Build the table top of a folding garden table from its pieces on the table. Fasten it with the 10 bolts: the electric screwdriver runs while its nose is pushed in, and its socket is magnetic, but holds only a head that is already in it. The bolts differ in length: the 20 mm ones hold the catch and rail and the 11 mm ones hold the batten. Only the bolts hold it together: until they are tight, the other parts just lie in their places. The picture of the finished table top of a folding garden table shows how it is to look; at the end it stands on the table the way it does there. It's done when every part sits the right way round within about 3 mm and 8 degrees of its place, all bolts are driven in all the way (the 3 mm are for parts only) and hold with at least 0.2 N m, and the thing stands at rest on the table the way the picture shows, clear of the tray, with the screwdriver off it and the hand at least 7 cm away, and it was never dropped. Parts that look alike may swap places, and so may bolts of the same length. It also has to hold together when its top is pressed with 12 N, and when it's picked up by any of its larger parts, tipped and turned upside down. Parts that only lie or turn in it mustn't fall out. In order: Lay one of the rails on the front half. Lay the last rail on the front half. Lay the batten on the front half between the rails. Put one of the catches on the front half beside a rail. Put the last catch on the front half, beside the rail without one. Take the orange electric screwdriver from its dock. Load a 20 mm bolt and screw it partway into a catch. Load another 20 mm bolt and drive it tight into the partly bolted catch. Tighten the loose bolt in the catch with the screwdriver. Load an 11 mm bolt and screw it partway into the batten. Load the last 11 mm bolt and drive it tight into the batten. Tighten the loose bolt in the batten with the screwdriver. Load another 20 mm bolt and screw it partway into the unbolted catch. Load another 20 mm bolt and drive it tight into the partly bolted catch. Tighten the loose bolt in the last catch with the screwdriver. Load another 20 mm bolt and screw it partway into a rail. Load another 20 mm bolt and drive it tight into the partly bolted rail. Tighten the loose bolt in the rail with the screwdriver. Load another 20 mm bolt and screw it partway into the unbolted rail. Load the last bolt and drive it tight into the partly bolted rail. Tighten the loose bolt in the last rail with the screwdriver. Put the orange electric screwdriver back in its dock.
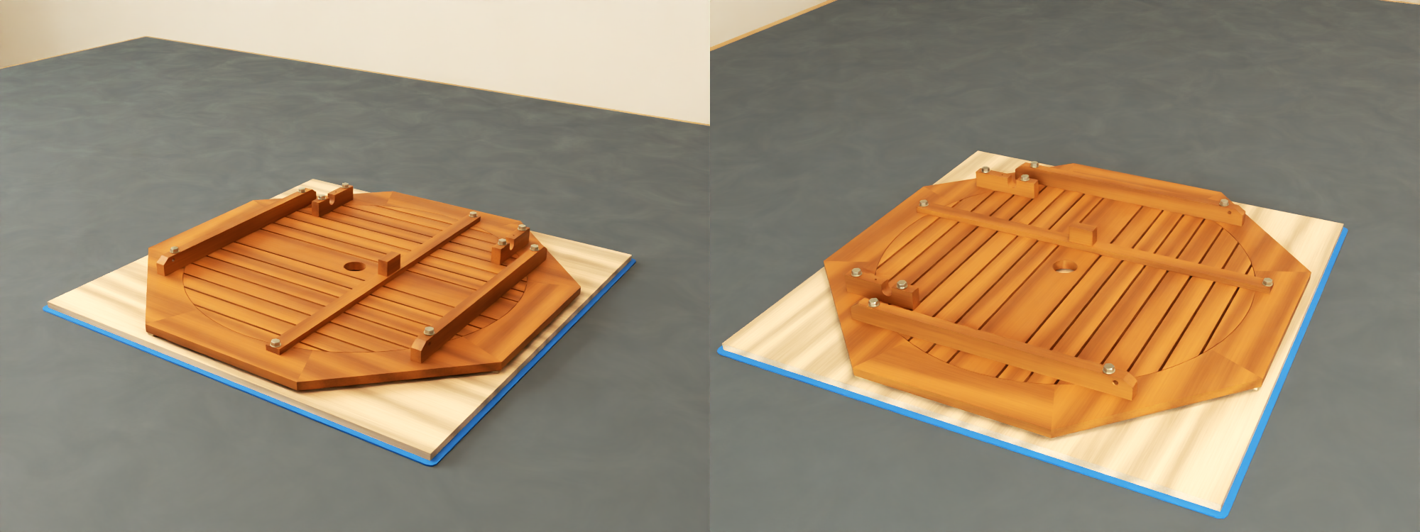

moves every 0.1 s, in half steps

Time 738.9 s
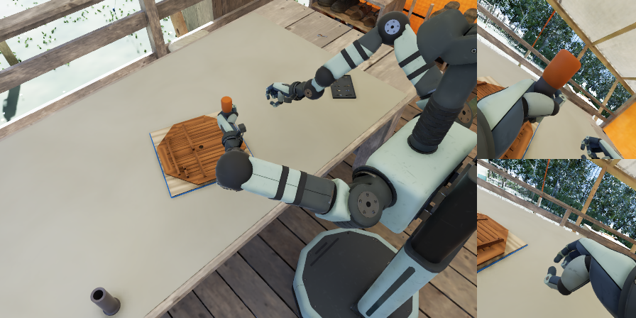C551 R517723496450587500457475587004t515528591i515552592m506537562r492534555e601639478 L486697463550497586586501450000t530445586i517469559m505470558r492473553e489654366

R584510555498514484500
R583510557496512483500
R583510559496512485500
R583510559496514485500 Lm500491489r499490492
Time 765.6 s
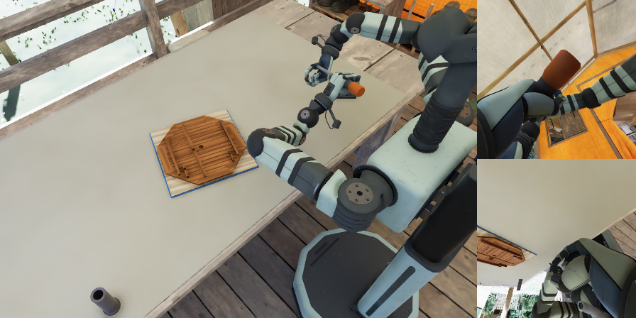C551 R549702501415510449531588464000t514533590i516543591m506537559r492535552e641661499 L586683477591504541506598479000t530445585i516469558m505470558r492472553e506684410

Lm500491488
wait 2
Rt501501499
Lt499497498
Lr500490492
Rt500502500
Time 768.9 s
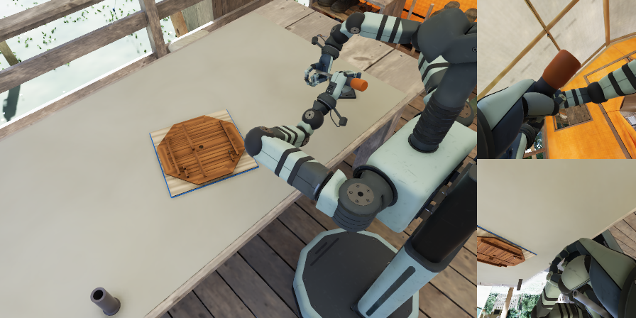C551 R549702501415510449531588464000t514533590i516543591m506537559r492535552e641661499 L586682479587508549511593464000t530445586i517469559m505470558r492473553e504680408

L505490509468482496500
L503492510470482496500i501493488
L492500513478486497500
L486508516486490498500
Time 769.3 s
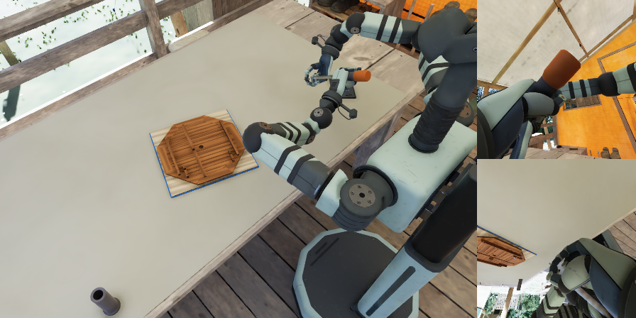C551 R549702501415509449531588464000t514533590i516543591m506537559r492535552e641661499 L586681482581516556519584449000t530445586i517469559m505470558r492473553e503674407

L484510516
L489508511498498502500
L494504503498500502500t499496497
hold
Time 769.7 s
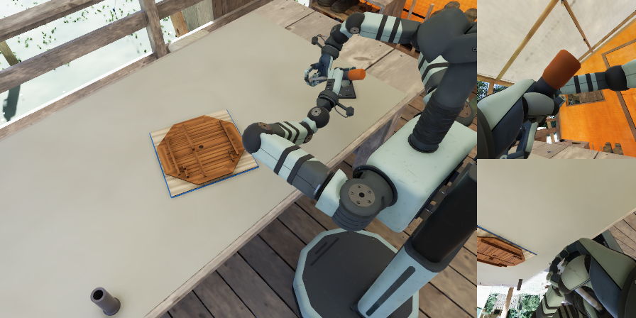C551 R548702501415510449532588464000t514533590i516543591m506537559r492535552e640661499 L583684485580518558521581446000t530445586i517469559m505470558r492473553e503675407

Lm500491489
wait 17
Li502493488r499490491
Rt501501500
hold
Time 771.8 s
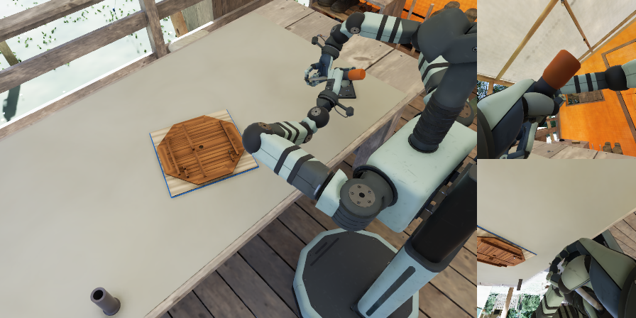C551 R549702501415510449531588464000t514533590i516543591m506537559r492535552e641661499 L583684485580518558521581446000t530445585i517469558m505470558r492473552e503675407

Lm500491490
Rt500502499
Lr499490492
hold
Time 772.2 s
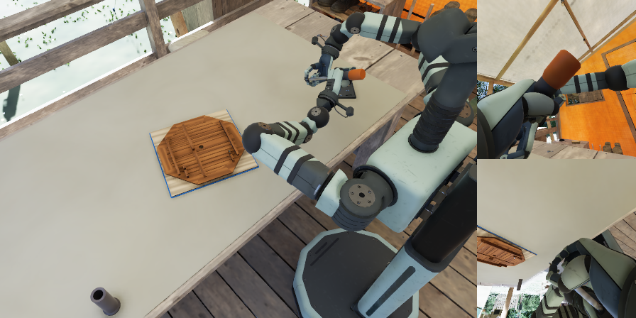C551 R549702501415510449531588464000t515533591i516543591m506537559r492535552e641661499 L583684485580518558521581446000t530445585i517469558m504470558r492473552e503675407

hold
hold
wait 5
Lr499489493
hold
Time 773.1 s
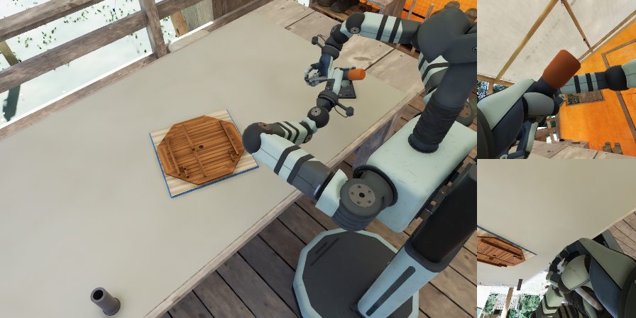C551 R549702501415510449531588464000t515533591i516543591m506537559r492535552e641661499 L583684485580518558521581446000t530445585i517469558m504470558r492473553e503675407

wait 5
Lm501491489
hold
Lr500490492
Lm500491489
hold
hold
hold
Lr499490491
hold
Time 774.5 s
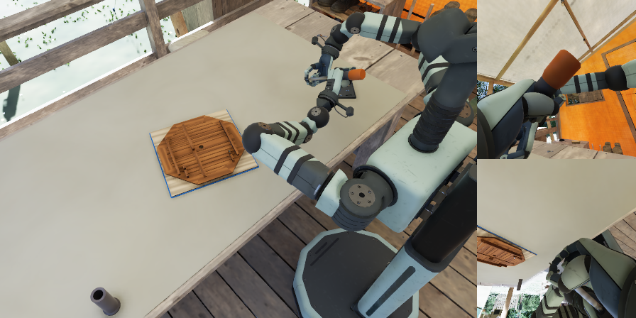C551 R549702501415510449531588464000t515533591i516543591m506537559r492535552e641661499 L583684485580518558521581446000t530445585i517469558m505470558r492473553e503675407

hold
hold
Li501493488
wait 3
R501498496502500498500
R501496494503498494500
R501496492503498490500 Lr499490492
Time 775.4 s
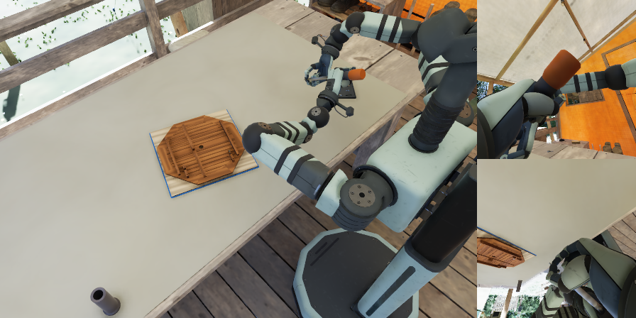C551 R549702501415511449532588464000t515533591i516543591m506537559r492535552e640660499 L583684485580518558521581446000t530445585i516469558m505470558r492473552e503675407

R501494492503498492500 Lm500491488
R501496494503498494500
R501496494502498496500
hold
